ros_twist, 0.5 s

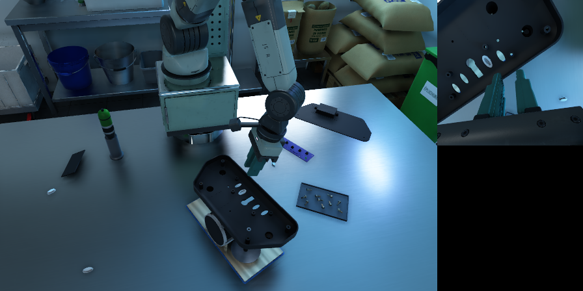R 380 91 923, -4 -24 -97, -100 2 3, 20. Camera 883 -113 1517, -70 16 -69, 20 98 2

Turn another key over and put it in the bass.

twist: {linear: {x: -0.081, y: 0.078, z: 0.009}, angular: {x: -0.51, y: 0.16, z: -1.00}}
gripper: {position: 0.023}
